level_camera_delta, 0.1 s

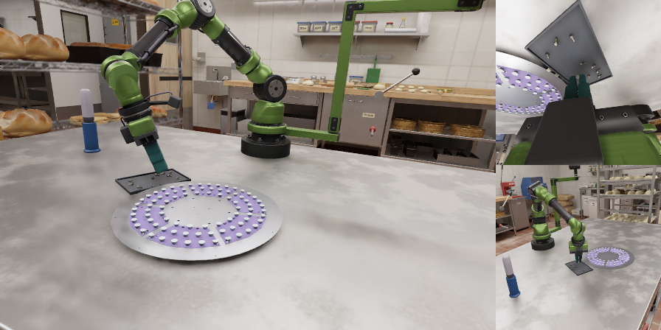R -196 224 661, 32 94 11, -32 0 95, 6. Camera 263, 2 30 95, 100 -5 0

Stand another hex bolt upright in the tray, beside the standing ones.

R531499492489476523501
